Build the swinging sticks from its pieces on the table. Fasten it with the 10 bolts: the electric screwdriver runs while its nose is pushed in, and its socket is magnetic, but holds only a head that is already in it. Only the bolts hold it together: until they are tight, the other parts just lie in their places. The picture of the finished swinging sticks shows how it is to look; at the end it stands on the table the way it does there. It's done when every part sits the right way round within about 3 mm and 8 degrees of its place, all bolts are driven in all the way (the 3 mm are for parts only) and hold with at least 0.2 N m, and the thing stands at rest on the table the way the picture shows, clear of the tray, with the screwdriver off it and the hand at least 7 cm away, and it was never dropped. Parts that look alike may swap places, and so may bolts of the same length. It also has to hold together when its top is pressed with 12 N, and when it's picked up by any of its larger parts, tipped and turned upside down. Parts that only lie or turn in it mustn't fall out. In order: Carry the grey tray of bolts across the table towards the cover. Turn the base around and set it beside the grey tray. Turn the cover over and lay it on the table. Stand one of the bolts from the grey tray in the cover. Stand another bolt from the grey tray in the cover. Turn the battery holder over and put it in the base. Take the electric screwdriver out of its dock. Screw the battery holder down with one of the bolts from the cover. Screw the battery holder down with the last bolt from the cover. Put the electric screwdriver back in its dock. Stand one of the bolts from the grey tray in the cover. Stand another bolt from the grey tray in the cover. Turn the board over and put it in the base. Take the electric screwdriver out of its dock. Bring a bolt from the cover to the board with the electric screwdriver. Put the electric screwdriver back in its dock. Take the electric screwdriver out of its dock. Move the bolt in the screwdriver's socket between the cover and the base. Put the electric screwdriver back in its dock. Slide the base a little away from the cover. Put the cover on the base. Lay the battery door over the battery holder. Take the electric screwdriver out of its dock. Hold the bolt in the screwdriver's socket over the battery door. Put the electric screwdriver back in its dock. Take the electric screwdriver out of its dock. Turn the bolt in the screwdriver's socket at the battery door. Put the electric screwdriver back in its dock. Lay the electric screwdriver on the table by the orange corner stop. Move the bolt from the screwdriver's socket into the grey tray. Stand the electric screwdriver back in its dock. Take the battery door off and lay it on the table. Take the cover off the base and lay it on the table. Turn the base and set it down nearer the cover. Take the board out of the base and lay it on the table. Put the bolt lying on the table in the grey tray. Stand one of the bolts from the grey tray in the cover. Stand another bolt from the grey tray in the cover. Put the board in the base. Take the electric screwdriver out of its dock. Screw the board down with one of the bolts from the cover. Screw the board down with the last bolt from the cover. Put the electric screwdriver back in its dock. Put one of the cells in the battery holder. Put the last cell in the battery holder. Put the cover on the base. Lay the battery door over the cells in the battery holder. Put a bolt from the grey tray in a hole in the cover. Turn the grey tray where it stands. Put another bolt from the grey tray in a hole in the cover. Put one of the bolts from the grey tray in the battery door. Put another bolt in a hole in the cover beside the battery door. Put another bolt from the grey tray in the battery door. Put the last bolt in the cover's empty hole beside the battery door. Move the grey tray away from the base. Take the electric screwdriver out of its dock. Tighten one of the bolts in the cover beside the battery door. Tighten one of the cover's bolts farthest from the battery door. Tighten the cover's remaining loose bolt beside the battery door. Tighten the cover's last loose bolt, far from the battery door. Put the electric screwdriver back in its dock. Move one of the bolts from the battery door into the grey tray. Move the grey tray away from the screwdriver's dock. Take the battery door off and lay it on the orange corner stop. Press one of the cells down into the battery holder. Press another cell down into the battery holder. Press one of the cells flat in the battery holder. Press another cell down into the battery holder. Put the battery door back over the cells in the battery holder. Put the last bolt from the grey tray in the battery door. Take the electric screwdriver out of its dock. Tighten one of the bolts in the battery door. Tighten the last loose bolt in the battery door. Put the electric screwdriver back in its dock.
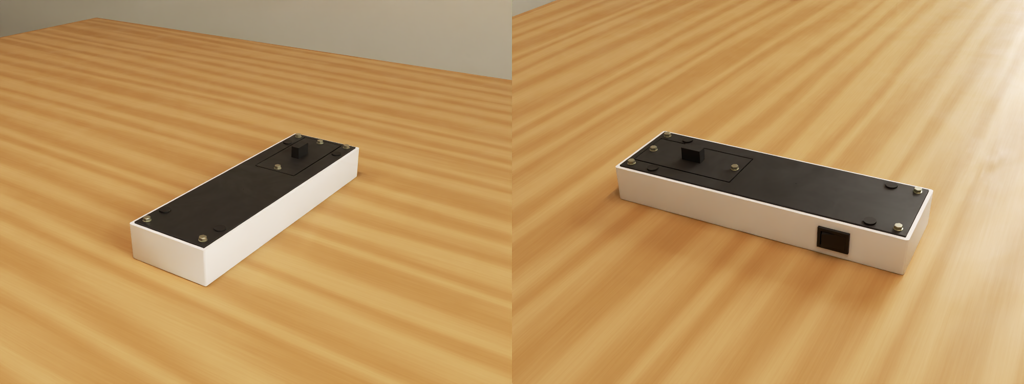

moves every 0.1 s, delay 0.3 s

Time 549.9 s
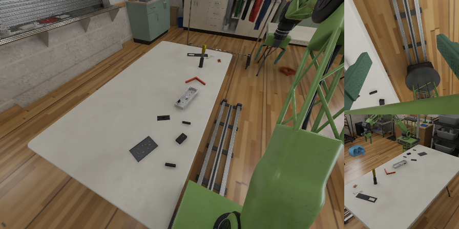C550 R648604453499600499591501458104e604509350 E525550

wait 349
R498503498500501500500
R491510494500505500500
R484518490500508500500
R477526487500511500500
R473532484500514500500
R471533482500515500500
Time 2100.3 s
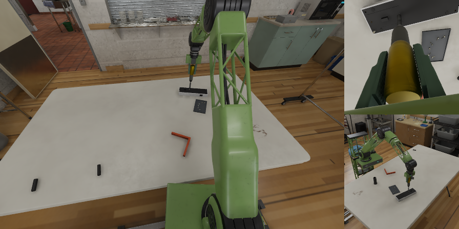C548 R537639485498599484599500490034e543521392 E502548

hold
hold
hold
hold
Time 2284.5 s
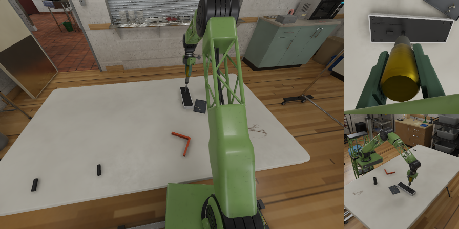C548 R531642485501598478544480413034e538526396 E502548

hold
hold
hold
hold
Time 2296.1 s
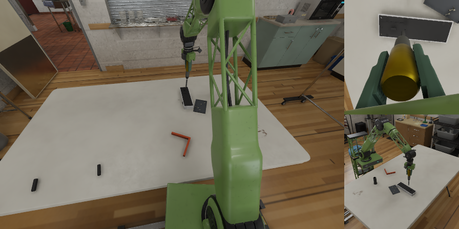C548 R529626478508600503544500410034e535505375 E502548

hold
hold
hold
hold
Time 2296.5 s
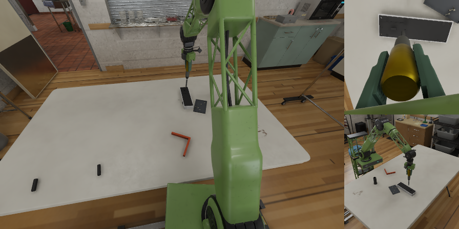C548 R529626478508600503544500410034e535505375 E502548

hold
hold
hold
hold
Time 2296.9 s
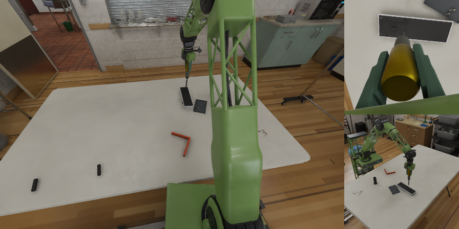C548 R529626478508600503544500410034e535505375 E502548

hold
hold
hold
hold
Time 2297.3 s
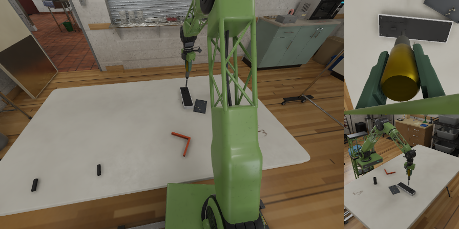C548 R529626478508600503544500410034e535505375 E502548

hold
hold
hold
hold
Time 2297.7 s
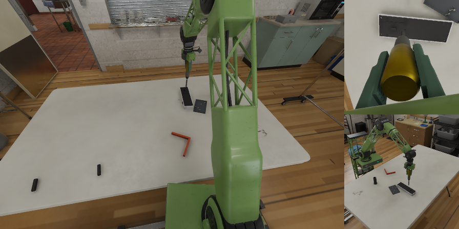C548 R529626478508600503544500410034e535505375 E502548

hold
hold
hold
hold
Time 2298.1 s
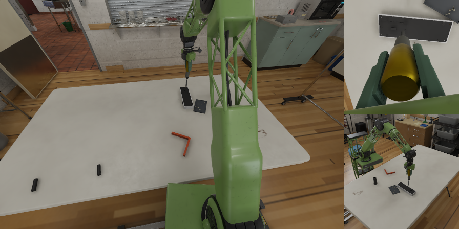C548 R529626478508600503544500410034e535505375 E502548

hold
hold
hold
hold
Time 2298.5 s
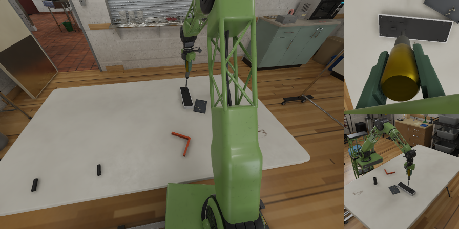C548 R529626478508600503544500410034e535505375 E502548

hold
hold
hold
hold
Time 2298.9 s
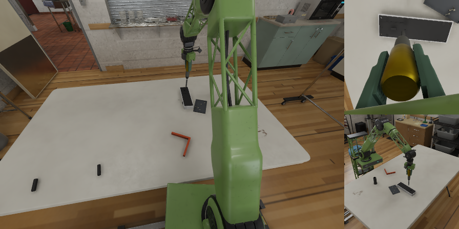C548 R529626478508600503544500410034e535505375 E502548

hold
hold
hold
hold
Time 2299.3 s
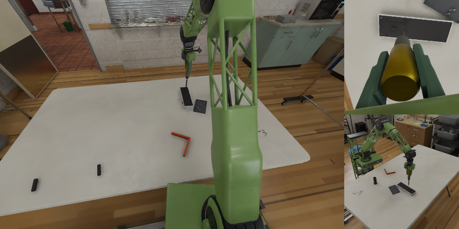C548 R529626478508600503544500410034e535505375 E502548

hold
hold
hold
hold
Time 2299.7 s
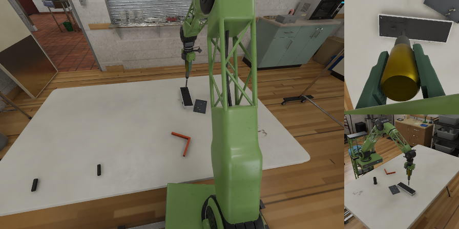C548 R529626478508600503544500410034e535505375 E502548

hold
hold
hold
hold
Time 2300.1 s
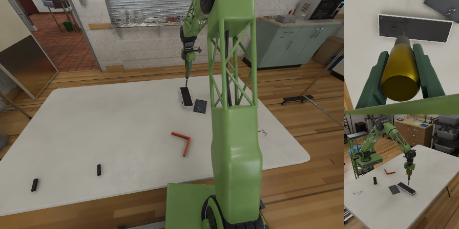C548 R529626478508600503544500410034e535505375 E502548

hold
hold
hold
hold
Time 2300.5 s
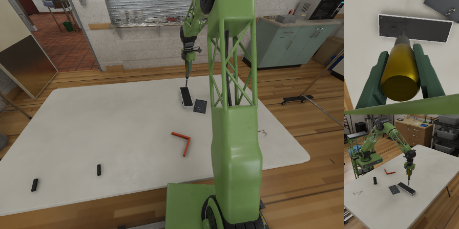C548 R529626478508600503544500410034e535505375 E502548

hold
hold
hold
R502499495
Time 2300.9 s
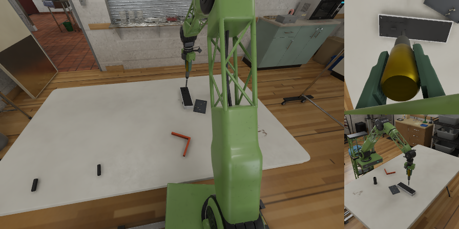C548 R529626478508600503544500410034e535505375 E502548

R508498485
R514496474501499500500
R519494465500498500500
R523493459
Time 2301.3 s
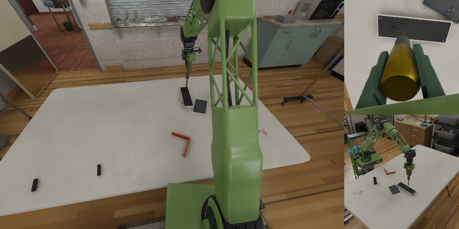C548 R530626476508600503544500410034e535504375 E502548

R525495456500498500500
R524496454500498500500
R526494454499498500500
R528492455499498500500
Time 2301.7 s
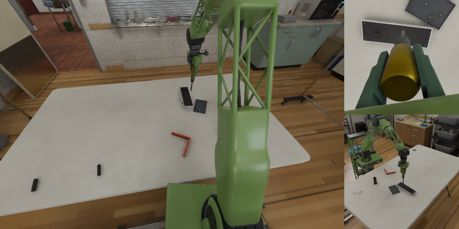C548 R539624460508600504546500411034e540495364 E502548

R527494456499498500500
R525495457
R524494456499499500500
R525492455500498500500
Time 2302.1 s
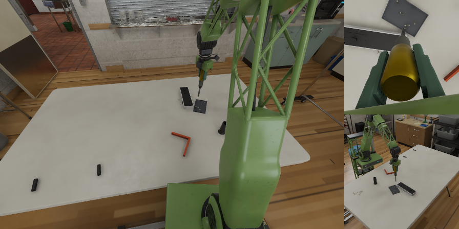C548 R551622440507600505549501413034e546485349 E502548

R527492456500498500500
R528492457500498500500
R527492455499498500500
R526492454499498500500
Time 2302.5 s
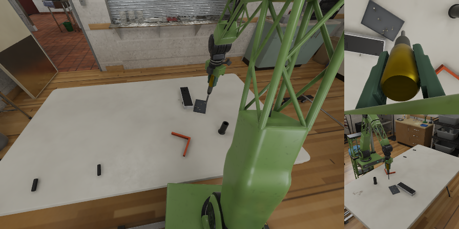C548 R562620420507600505551501414034e552477335 E502548

R526493456
R525493458500498500500
R523493460
R520494465499499500500
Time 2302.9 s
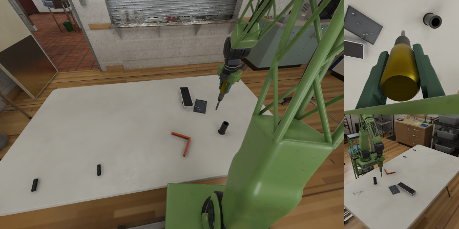C548 R574617400507600505554501416034e557471318 E502548

R514496475499499500500
R509498485
R505498493
R502499498
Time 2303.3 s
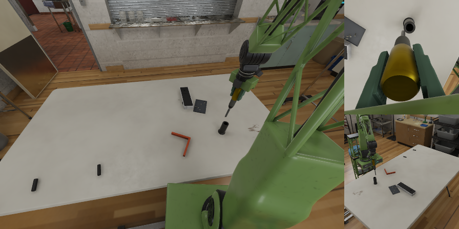C548 R584615384506600505556501417034e559467304 E502548

hold
hold
hold
R500499500
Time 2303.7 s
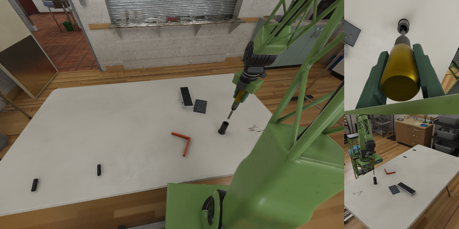C548 R586614381506600505556501417034e560466301 E502548

hold
hold
hold
hold
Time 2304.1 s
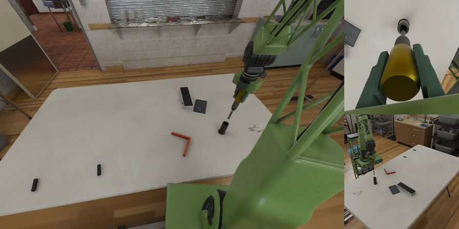C548 R586614381506600505556501417034e560466301 E502548

hold
hold
hold
hold
hold
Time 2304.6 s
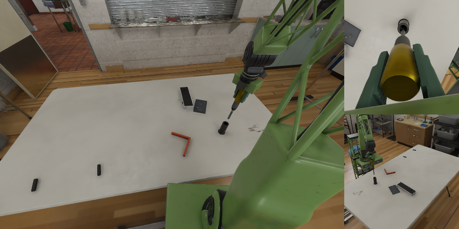C548 R586614381506600505556501417034e560466301 E502548

hold
hold
hold
hold
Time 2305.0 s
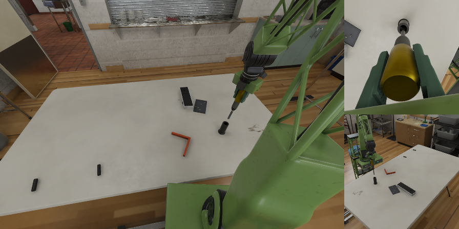C548 R586614381506600505556501417034e560466301 E502548

hold
hold
hold
hold
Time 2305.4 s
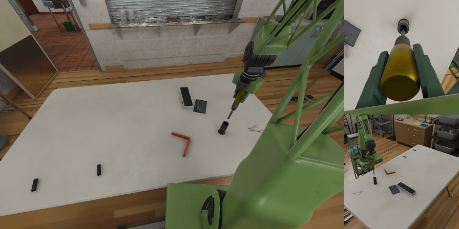C548 R586614381506600505556501417034e560466301 E502548

hold
hold
hold
hold
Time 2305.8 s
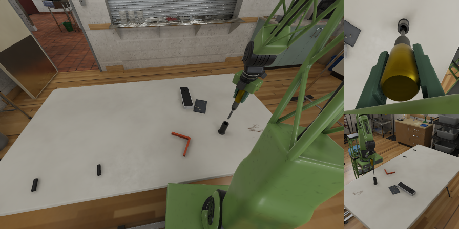C548 R586614381506600505556501417034e560466301 E502548

hold
hold
hold
hold
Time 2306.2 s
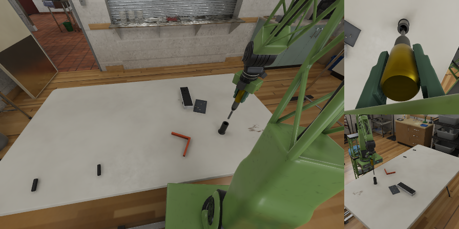C548 R586614381506600505556501417034e560466301 E502548

hold
hold
hold
hold
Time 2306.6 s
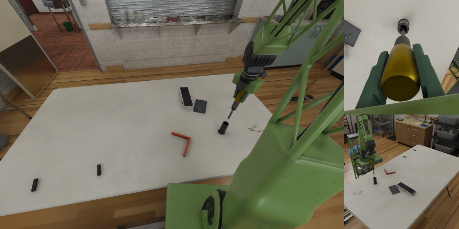C548 R586614381506600505556501417034e560466301 E502548

hold
hold
hold
hold
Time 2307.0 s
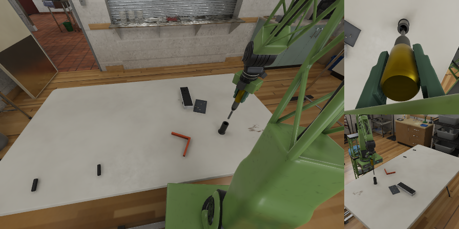C548 R586614381506600505556501417034e560466301 E502548

hold
hold
hold
hold
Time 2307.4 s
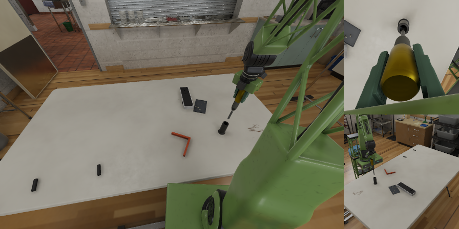C548 R586614381506600505556501417034e560466301 E502548

hold
hold
hold
hold
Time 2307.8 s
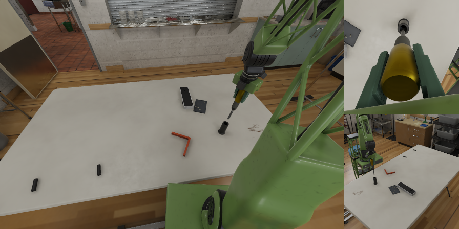C548 R586614381506600505556501417034e560466301 E502548

hold
hold
hold
hold
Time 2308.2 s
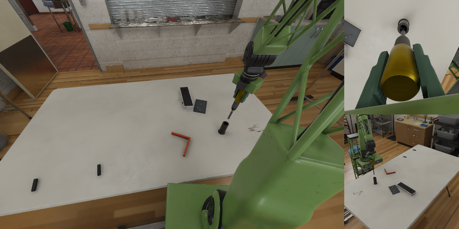C548 R586614381506600505556501417034e560466301 E502548

hold
hold
hold
hold
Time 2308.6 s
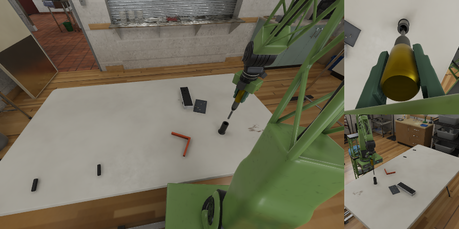C548 R586614381506600505556501417034e560466301 E502548

hold
hold
hold
hold
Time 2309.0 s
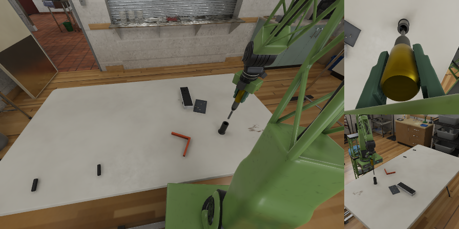C548 R586614381506600505556501417034e560466301 E502548

hold
hold
hold
hold
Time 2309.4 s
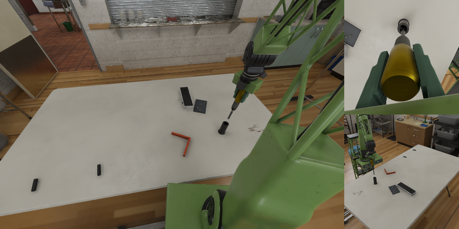C548 R586614381506600505556501417034e560466301 E502548

hold
hold
hold
hold
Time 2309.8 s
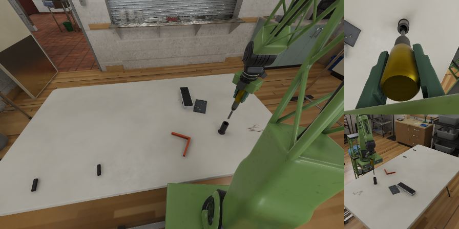C548 R586614381506600505556501417034e560466301 E502548

hold
hold
hold
hold
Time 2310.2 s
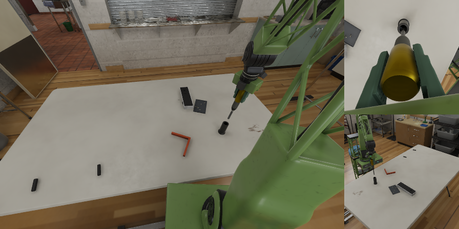C548 R586614381506600505556501417034e560466301 E502548

hold
hold
hold
hold
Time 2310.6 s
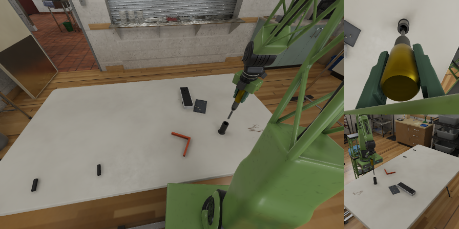C548 R586614381506600505556501417034e560466301 E502548

hold
hold
hold
hold
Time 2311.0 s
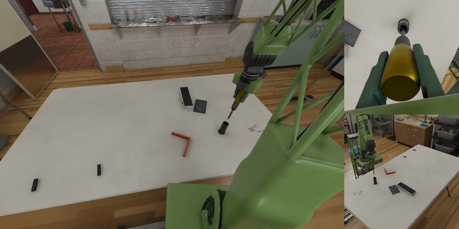C548 R586614381506600505556501417034e560466301 E502548

hold
hold
hold
hold
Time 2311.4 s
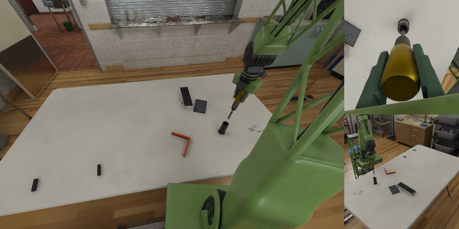C548 R586614381506600505556501417034e560466301 E502548

hold
hold
hold
hold
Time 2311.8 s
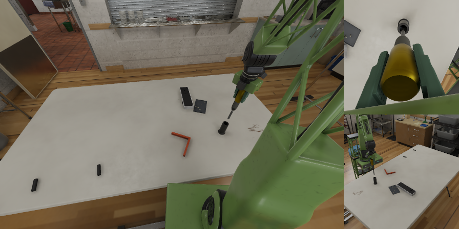C548 R586614381506600505556501417034e560466301 E502548

hold
hold
hold
hold
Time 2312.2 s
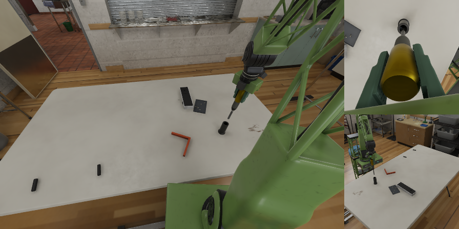C548 R586614381506600505556501417034e560466301 E502548

hold
hold
hold
hold
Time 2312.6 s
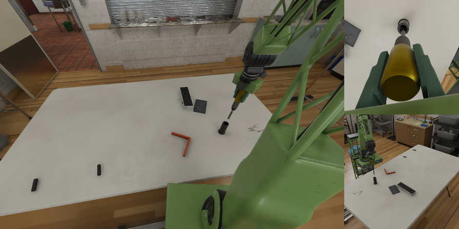C548 R586614381506600505556501417034e560466301 E502548

hold
hold
hold
hold
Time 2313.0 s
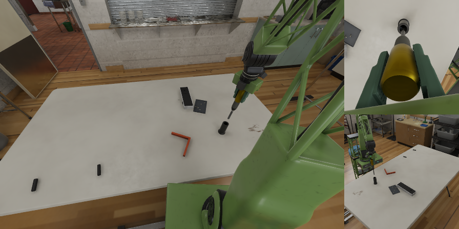C548 R586614381506600505556501417034e560466301 E502548

hold
hold
hold
R501503500
